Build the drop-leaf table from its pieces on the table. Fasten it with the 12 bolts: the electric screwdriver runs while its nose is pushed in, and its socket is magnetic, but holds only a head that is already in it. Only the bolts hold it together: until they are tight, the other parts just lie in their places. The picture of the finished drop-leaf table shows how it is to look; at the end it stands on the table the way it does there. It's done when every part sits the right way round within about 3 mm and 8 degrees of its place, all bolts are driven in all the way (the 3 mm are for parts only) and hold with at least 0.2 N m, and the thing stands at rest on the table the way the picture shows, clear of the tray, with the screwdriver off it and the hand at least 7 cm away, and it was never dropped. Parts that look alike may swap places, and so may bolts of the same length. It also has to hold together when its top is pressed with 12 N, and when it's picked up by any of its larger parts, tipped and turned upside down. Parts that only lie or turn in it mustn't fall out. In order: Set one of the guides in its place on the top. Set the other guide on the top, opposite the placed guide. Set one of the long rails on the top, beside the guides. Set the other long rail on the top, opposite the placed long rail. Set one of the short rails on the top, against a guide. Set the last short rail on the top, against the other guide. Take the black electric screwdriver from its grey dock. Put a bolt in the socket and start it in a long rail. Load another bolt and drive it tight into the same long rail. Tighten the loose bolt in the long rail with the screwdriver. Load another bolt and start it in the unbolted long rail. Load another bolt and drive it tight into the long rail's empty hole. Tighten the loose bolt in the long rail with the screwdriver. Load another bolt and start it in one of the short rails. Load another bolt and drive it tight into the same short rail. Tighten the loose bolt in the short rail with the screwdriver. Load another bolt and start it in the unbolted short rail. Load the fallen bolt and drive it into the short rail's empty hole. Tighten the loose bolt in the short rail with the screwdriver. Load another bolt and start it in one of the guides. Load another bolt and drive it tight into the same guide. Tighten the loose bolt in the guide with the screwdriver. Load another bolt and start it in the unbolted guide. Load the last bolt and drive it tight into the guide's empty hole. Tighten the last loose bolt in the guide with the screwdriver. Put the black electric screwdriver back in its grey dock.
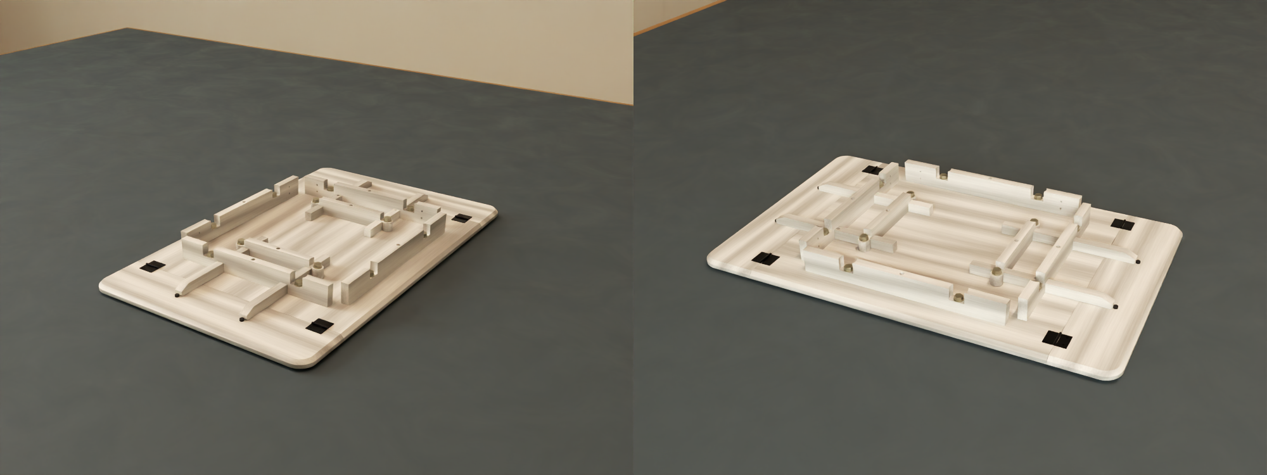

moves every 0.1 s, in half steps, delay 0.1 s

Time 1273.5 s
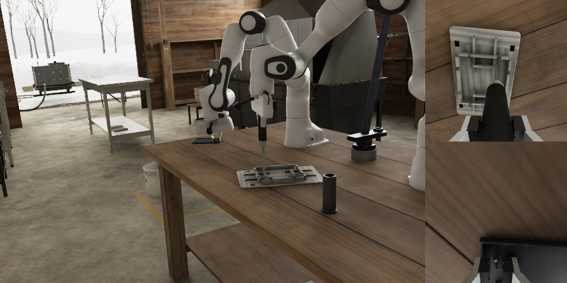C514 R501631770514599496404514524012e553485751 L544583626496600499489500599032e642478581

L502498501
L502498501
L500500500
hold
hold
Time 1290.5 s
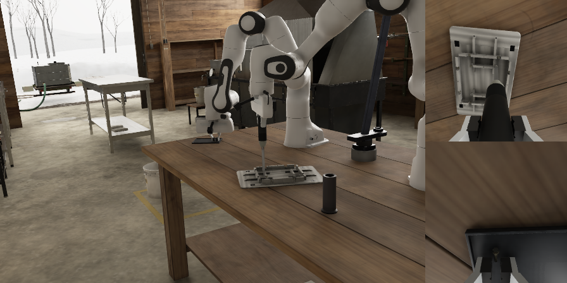C514 R499631774500600500403500524009e553485752 L544583626497600499489500599032e642478581

hold
hold
hold
L502508501
hold
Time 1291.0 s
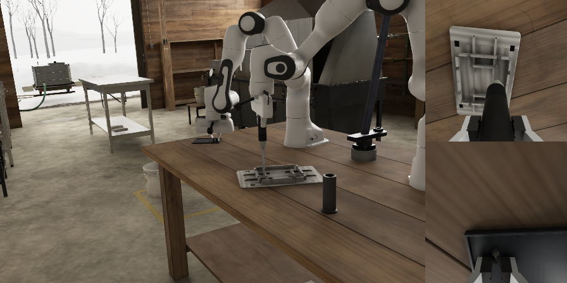C514 R499632774500600500403500524009e552486752 L544583626497600499489500599032e642478581

hold
hold
L500508500
hold
R500502500
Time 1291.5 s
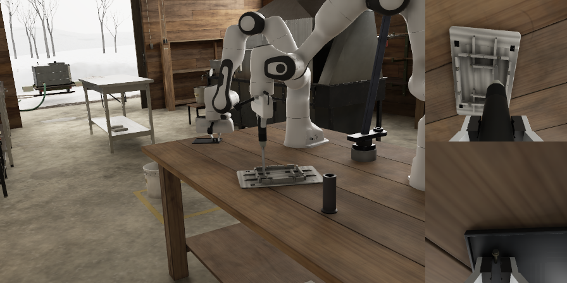C514 R499632774500600500403500524009e552486752 L544583626496600499489501599032e642478581

hold
hold
hold
hold
L500508500
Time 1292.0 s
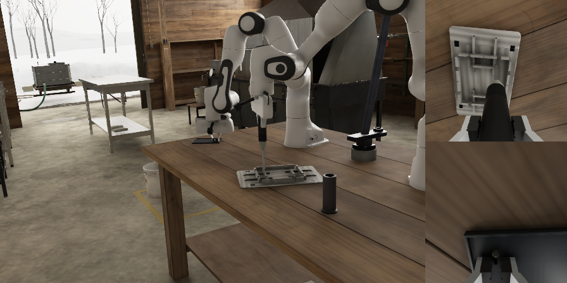C514 R499632774500600500403500524009e552486753 L544583626496600499489501599032e642478581

hold
hold
hold
hold
hold
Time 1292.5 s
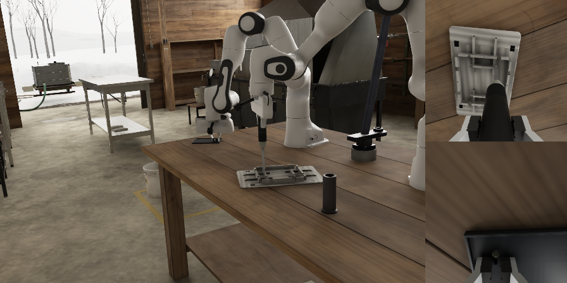C514 R499632774500600500403500524009e552486753 L544584626497600499489501599032e642478581

hold
L503508499
hold
L500508500
hold
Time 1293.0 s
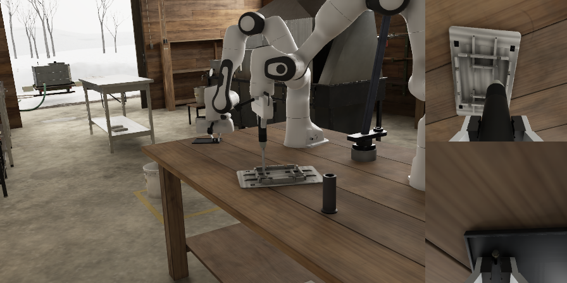C514 R499632774500600500403500524009e552486753 L544584626496600499489500599032e642478581

L500508500
hold
hold
hold
hold
